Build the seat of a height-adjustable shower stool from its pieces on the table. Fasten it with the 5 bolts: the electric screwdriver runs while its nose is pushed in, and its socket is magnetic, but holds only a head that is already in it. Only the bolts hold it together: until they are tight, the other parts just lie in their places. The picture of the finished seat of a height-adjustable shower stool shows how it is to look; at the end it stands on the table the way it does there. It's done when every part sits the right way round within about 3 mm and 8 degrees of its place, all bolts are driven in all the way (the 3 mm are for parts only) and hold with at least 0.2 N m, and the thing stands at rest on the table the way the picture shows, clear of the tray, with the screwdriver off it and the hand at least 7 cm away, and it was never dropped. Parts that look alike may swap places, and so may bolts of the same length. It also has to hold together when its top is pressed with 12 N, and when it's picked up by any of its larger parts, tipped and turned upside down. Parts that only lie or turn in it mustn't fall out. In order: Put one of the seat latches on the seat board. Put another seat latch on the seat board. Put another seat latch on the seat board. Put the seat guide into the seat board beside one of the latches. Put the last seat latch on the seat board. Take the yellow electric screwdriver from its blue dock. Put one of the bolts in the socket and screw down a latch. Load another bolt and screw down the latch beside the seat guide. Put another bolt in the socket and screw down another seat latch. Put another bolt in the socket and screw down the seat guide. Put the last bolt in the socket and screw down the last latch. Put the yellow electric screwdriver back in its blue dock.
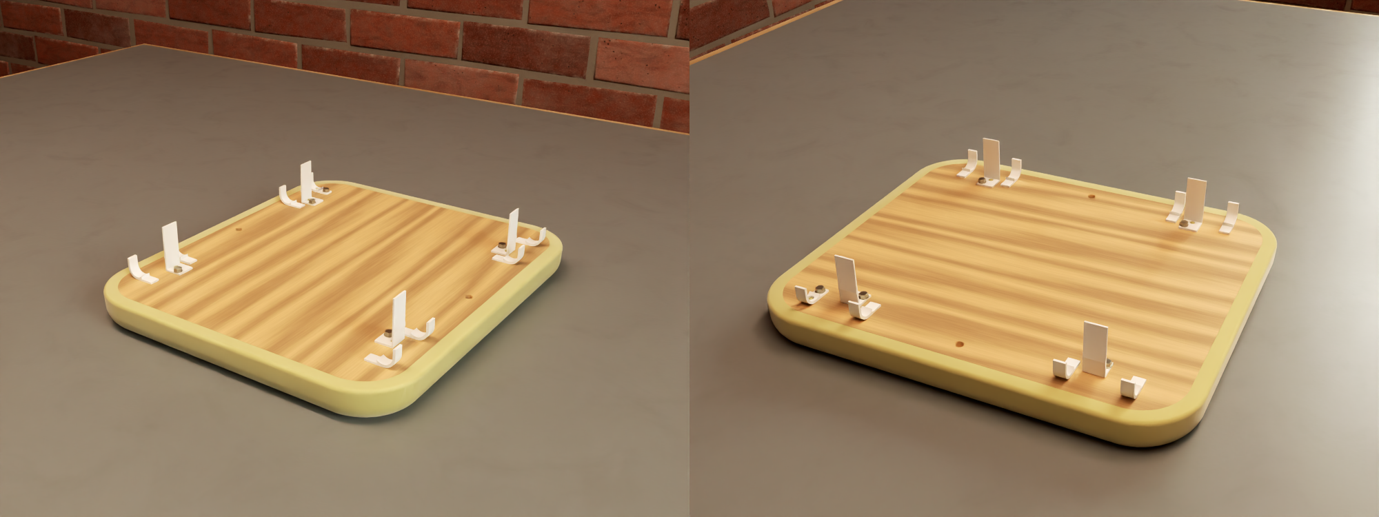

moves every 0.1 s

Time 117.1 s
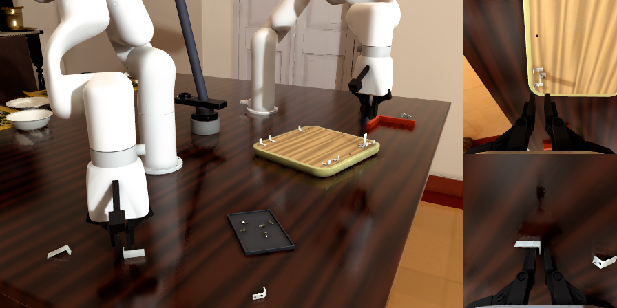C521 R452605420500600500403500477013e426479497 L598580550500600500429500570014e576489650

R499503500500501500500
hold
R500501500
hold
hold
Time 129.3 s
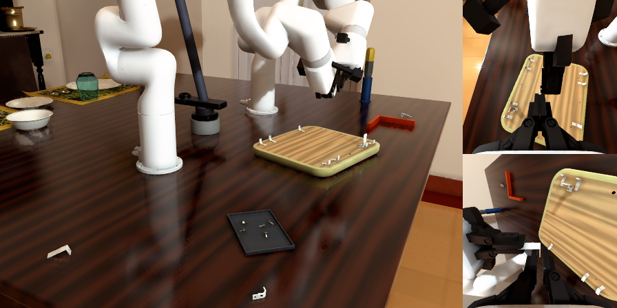C521 R567565551534571562467571438008e456475499 L575562557466570437412500547000e577492693

R498496496
R495491492 L500499501
R492485486 L501498502
R489481482499500500520 L502496504501499501500
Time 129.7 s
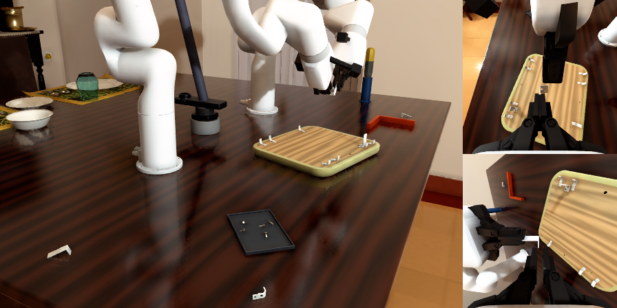C521 R564560547534571562467571438008e451475497 L576562558466570437412500547000e577492693

R484479475 L502495506502498502500
R477483472498498501500 L501495508505494504500
R470491466496497500500 L499498510509488507500
R463500466494495500500 L497502511513483510500
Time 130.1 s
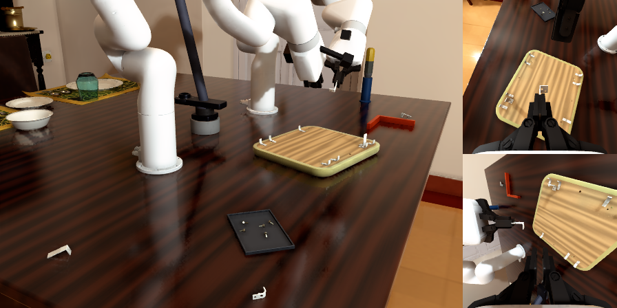C521 R554555534533573559468568434010e436478495 L576560562469574440407488535000e573489695

R460506464493495500500e458513500 L495507511516479513500
R459508464492494500500 L494509510517476514500
R457510462492494501500 L492510510518474513500
R458510464492494501500 L492509509517474512500
